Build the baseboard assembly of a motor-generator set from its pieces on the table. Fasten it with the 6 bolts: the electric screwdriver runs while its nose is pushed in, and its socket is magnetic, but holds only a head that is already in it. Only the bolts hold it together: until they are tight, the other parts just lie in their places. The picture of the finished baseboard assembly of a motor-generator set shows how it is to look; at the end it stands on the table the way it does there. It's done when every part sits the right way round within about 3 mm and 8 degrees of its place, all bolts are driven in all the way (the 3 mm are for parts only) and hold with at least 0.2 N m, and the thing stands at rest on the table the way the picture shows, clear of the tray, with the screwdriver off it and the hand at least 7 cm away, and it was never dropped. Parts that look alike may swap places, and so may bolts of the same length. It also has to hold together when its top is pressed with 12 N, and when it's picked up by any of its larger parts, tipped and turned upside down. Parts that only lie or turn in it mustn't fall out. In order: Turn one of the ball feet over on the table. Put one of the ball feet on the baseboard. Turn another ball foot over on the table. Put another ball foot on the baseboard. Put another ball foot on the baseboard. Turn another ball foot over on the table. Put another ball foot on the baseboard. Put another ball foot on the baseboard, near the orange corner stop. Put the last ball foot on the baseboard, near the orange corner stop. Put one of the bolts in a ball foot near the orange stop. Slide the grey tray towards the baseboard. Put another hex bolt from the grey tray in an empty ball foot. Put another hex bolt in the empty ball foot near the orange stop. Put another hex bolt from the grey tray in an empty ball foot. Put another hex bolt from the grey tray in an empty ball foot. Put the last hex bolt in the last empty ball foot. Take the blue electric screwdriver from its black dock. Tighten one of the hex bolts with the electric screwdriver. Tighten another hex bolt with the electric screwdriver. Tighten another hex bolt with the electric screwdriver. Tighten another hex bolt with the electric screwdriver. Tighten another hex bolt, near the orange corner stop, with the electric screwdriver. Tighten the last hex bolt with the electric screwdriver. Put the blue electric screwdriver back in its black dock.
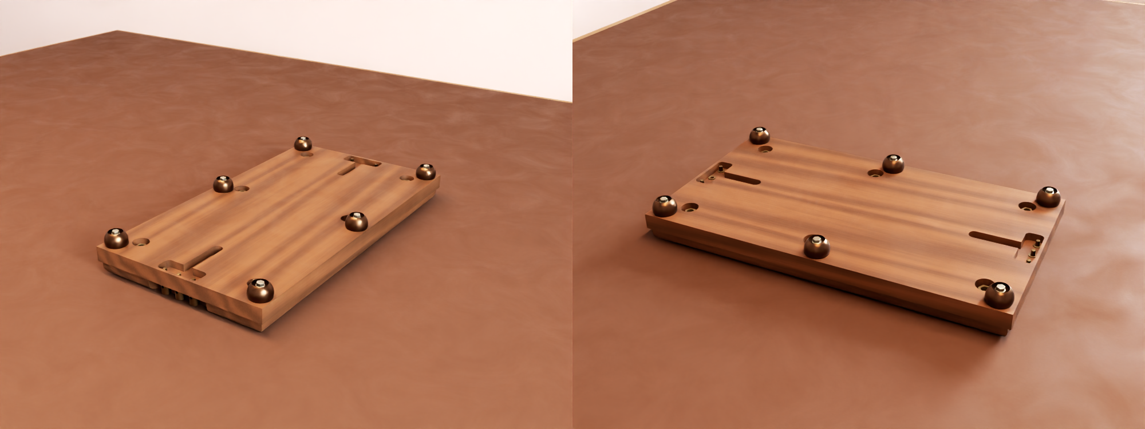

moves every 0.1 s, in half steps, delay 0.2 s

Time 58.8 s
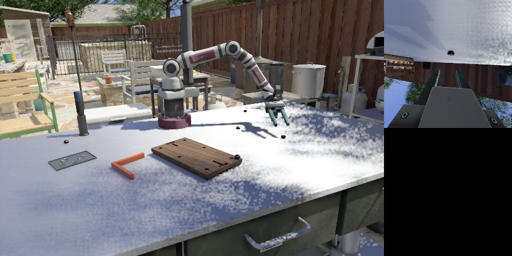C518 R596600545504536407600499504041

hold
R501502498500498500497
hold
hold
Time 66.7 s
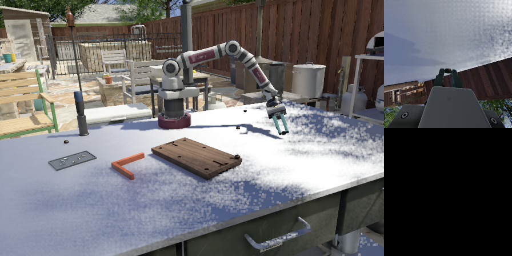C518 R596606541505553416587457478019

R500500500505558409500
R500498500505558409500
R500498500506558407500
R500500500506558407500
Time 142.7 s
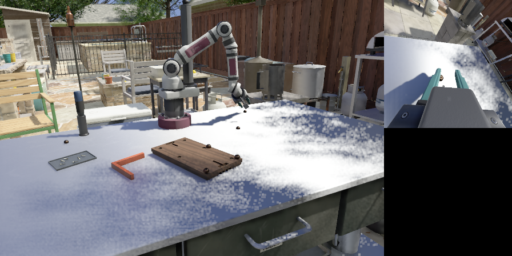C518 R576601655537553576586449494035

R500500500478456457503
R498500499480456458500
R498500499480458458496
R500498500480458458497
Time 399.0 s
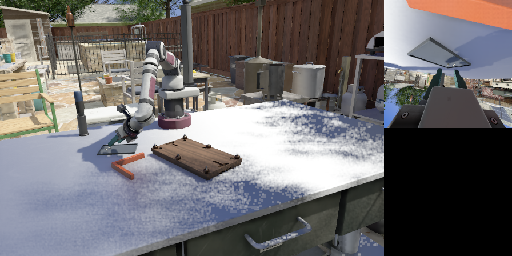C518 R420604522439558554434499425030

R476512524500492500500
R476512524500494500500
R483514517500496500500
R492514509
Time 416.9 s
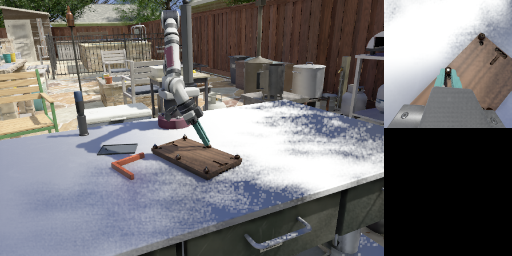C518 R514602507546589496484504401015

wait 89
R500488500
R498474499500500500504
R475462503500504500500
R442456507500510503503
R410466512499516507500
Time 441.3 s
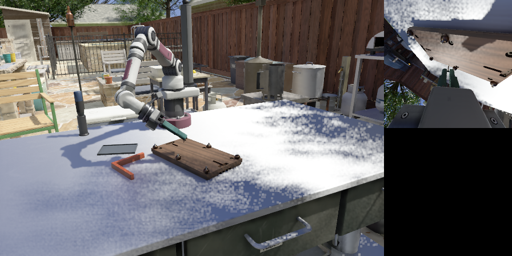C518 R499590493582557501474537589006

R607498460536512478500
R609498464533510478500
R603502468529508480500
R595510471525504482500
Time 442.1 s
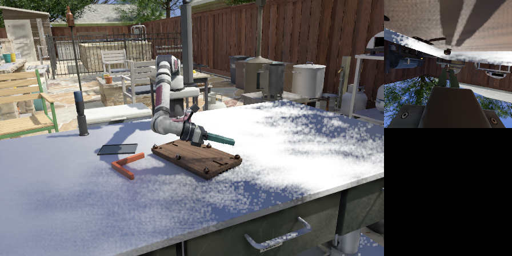C518 R537592480595530511488501599006

hold
R500502500
hold
hold
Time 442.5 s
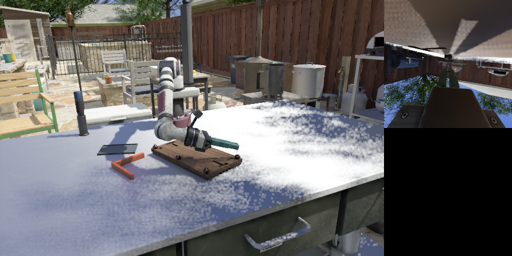C518 R539595479595529510489500599006

hold
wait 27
R500504497503500500500
R499510494504500501500
R500512497
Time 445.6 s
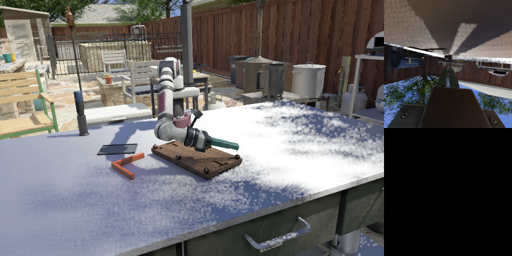C518 R539595479595529511489499599006

R501508498
R500506500
R500506500
hold
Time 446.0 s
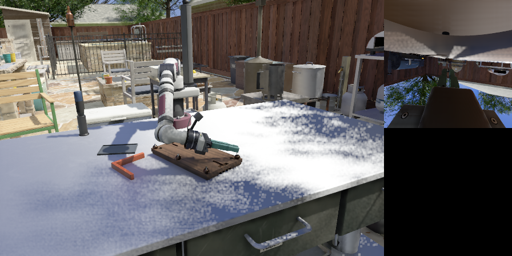C518 R539597479595529511489498599006

R501502498
R501502498
R500502500
R500502500
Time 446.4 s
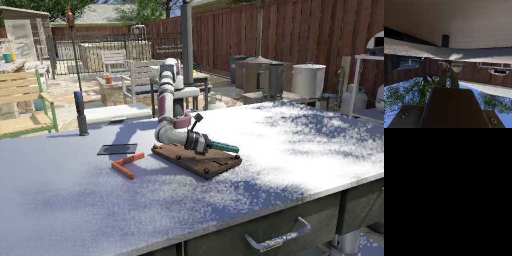C518 R539598479595529511489498599006

R500502500
R500504500
hold
R499504502
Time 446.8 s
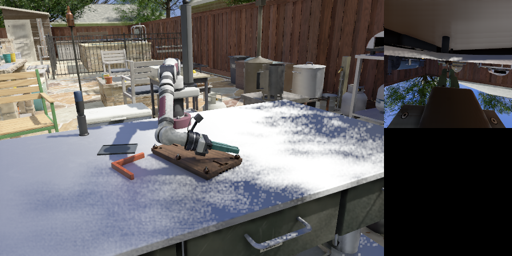C518 R539598479595529511489498599006

R500504500
hold
hold
hold
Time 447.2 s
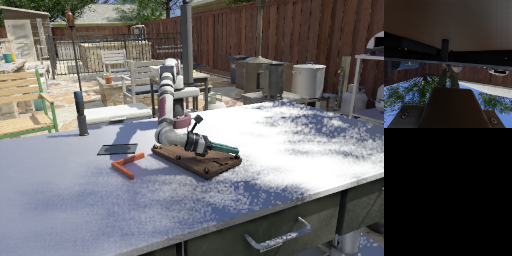C518 R539599479595529511489498599006

hold
hold
hold
hold
hold
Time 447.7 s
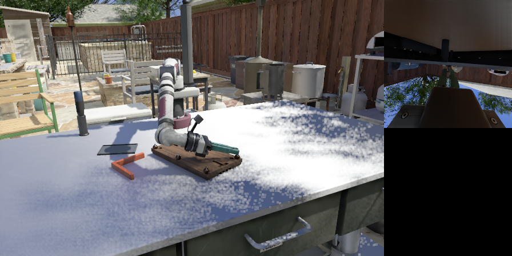C518 R539599479595529511489498599006

hold
R500502500
R500504500
R500504500
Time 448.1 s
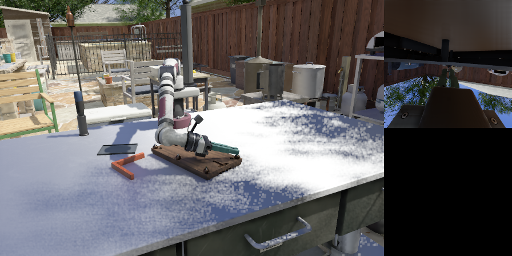C518 R539599479595529511489498599006

R500504500
hold
R502502501500500500514
R500500500500500500509
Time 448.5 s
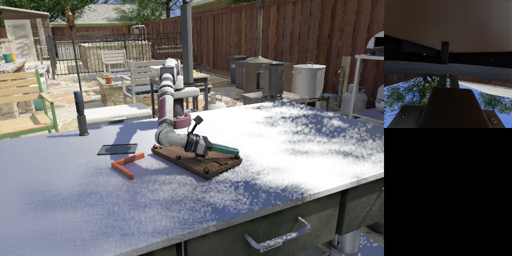C518 R539600479595529511489498599006

hold
hold
hold
hold
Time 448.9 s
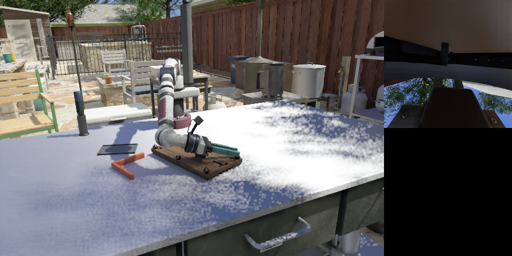C518 R539600479595529511489498599015

hold
hold
hold
hold
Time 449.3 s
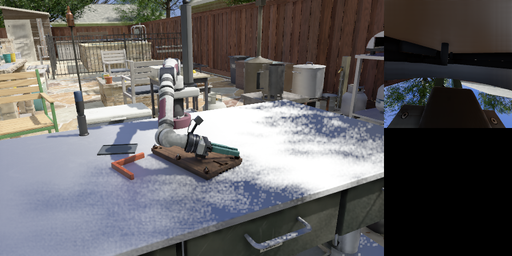C518 R539600479595529511489498599015

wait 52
R500488500
R500472500
R500446500
R494420501499500502505
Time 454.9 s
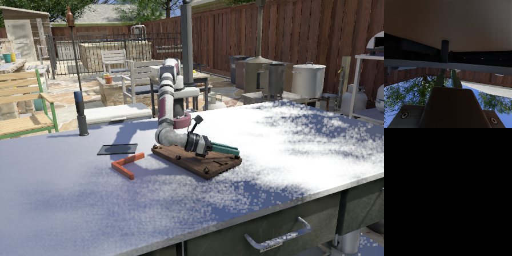C518 R539597479595529511489498599015

R467416506496502505500
R429432515493506512504
R404452520489508517500
R394468523488508518506
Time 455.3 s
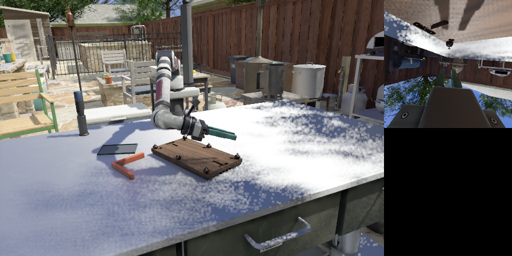C518 R534584479594532508491500600015

R391476527488508521500
R391478533488508521505
R391476536488510524500
R393474540490510525500
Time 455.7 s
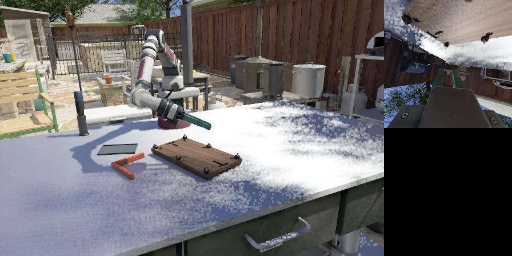C518 R510576485589546496500510600024

R392472544491510527500
R393472547490510528505
R396470549492510529500
R399468552493512531503
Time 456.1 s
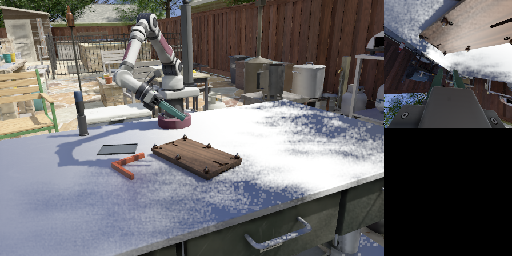C518 R488570494578560484506518598029

R400466553496512533500
R402464554496512533503
R402460557498514534500
R404456559498514537504
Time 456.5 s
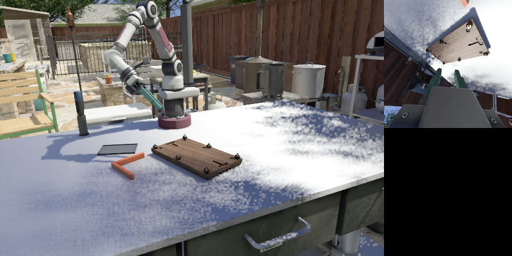C518 R467563504561574474511525596035

R405454560503516538500
R408452562504516539503
R408448562507516539500
R408446562509516540504
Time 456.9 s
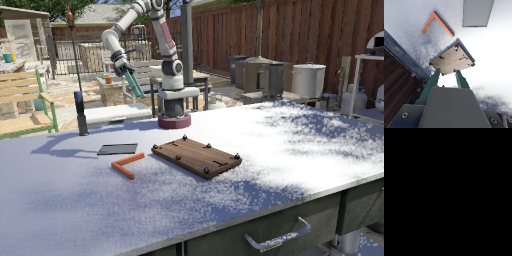C518 R448554517537587467516529594042

R408444562511518540500
R410440564514518540503
R411436562517518539500
R410434564517518539504
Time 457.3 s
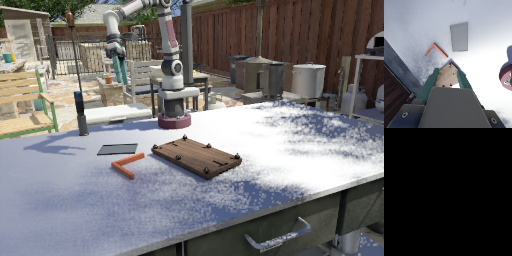C518 R429542529509595470519528594049

R409436565520520539500
R409438565522520536503
R405442567525520536500
R402452570528518535504
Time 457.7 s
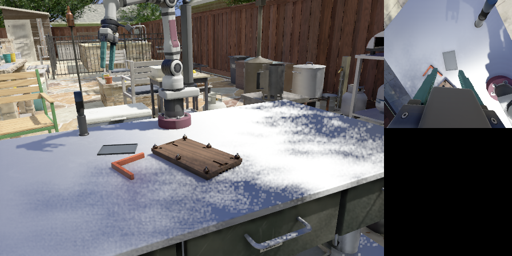C518 R411529543481597482525522594056

R402476573529518534500
R404504574529518531500
R415538567527516527500
R431568557524514522503
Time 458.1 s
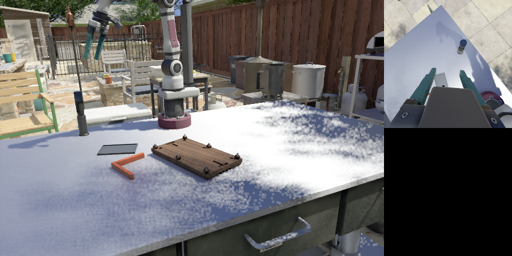C518 R394523555462592500532513594060

R448590545517510517500
R460600537514508511500
R470600527511506509500
R475600521508504506500
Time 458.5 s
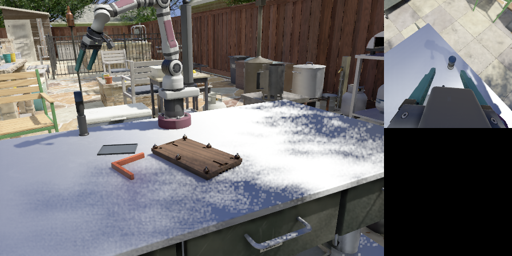C518 R381538567451585517539504592063

R482596516506502505500
R484590513505502504504
R490574510503502503500
R493554505
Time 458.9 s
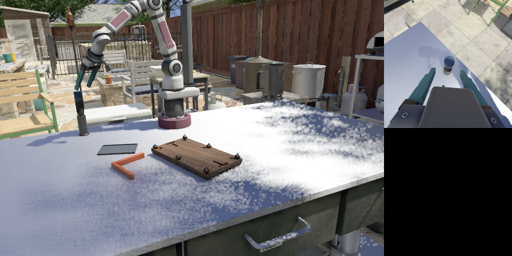C518 R376560571448582524542500591063

R497532500502500501497
hold
hold
hold
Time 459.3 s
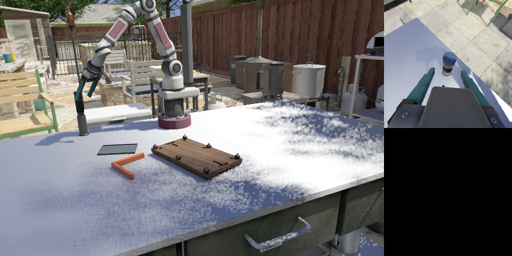C518 R375567572447581525542499591064

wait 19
R499502502500500500488
R492512504
R484524507
R472544516
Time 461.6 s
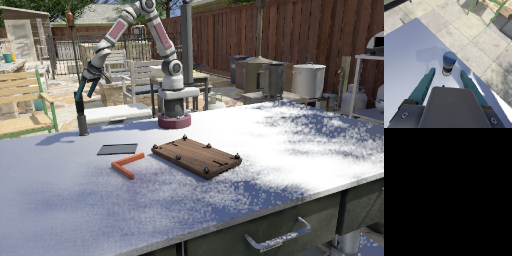C518 R375568572447581525542499591064

R462558521
R465556518
R472542513
R481528508
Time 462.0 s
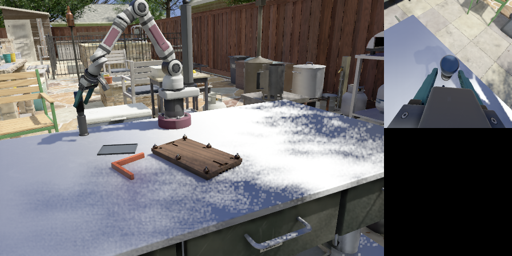C518 R368579575448582525542499591052

R487518503
R493510502
R493506502
R496504502
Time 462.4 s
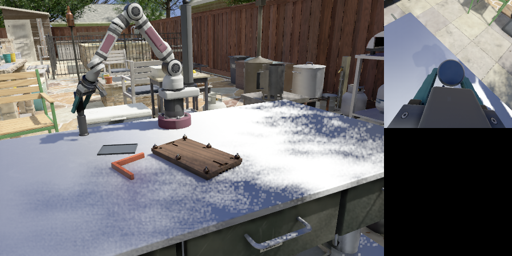C518 R365583577448581525542499591052

hold
hold
R501500498500500500460
R500500500500500500460
R500500500500500500460
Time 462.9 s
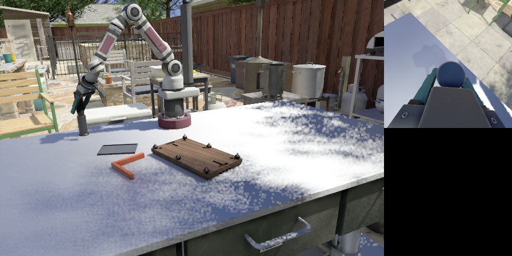C518 R364584577447581525542499591052

R500500500500500500460
R500500500500500500465
hold
hold
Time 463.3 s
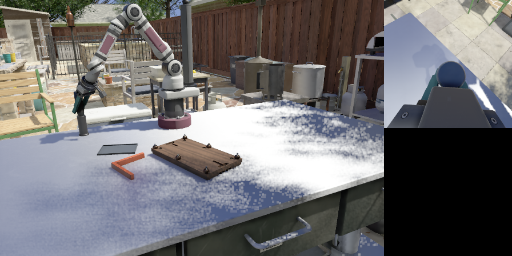C518 R364584577447581525542500591034

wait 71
R500490500
R500476500
R501454498
R501432498
R501420498
R500418500
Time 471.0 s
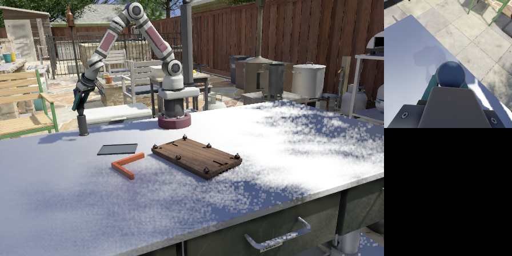C518 R364577577448581525542499591034

R500418497
R502418494
R517432473500498500500
R535456444
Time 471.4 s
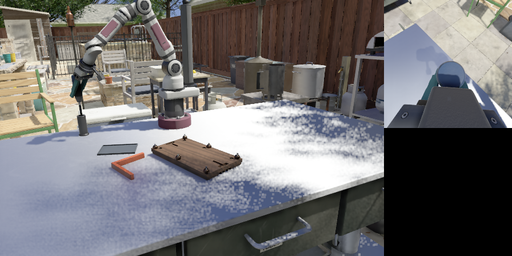C518 R365561576448582525542500591034

R554482420500496500500
R566494412500494500500
R575502414500494500500
R579504418498494499500
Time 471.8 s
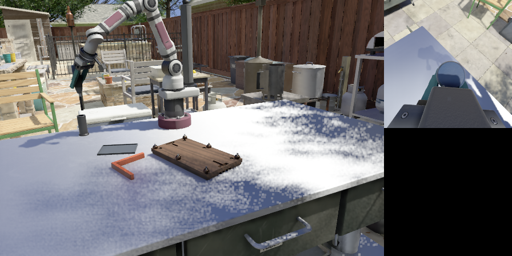C518 R373553564447581524540499591034

R584506421498494499500
R588504427498494499500
R591506432498494499500
R594506435498494499500
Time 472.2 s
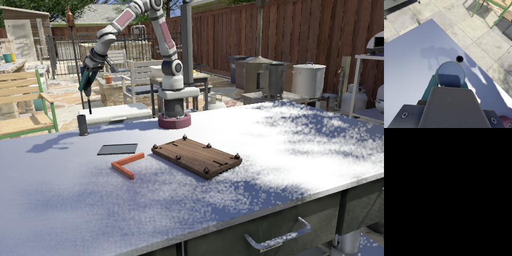C518 R389554548445581522537500593034

R599506441500492497500
R601504448500492497500
R605504456498494499500
R608504459498494499500
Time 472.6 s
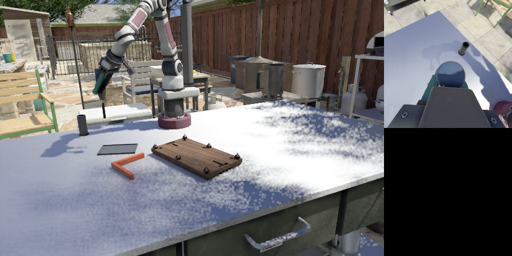C518 R406555536444581520533500594034

R610506466500494497500
R609506473501494498500
R610506481501494498500
R614506487500494497500
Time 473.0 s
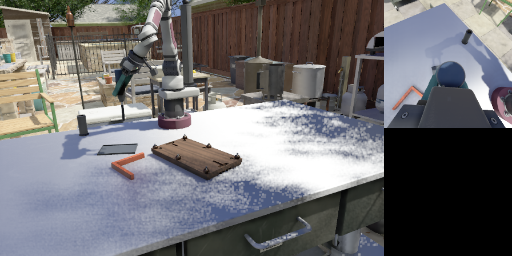C518 R431556527443581516528500596034

R615506495500494497500
R614504502500494497500
R612504511500492497500
R611504518501492498500
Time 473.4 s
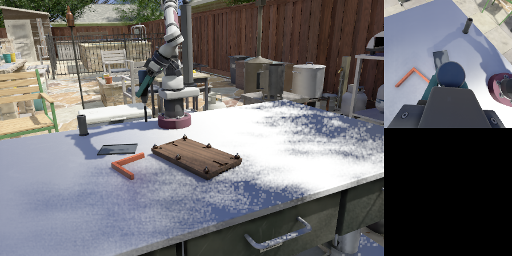C518 R451557525443581514524500597034

R607508527500494500500
R600514532500494500500
R579528530
R552546522501498498500
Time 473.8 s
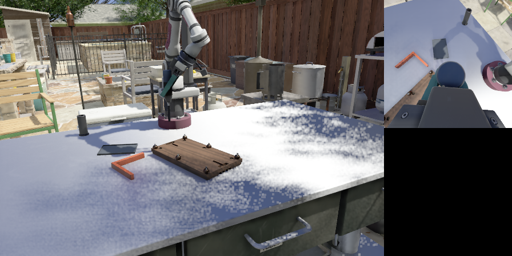C518 R476558529441580510518500598034

R527552511
R510546503500498497500
R503530500
hold
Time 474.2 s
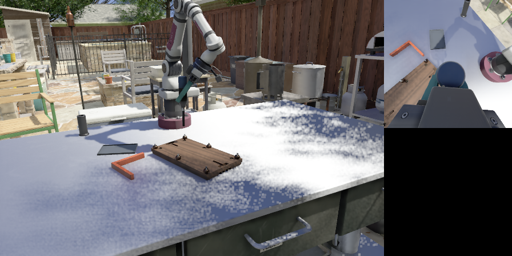C518 R486567533441580510516500599034

hold
hold
hold
hold
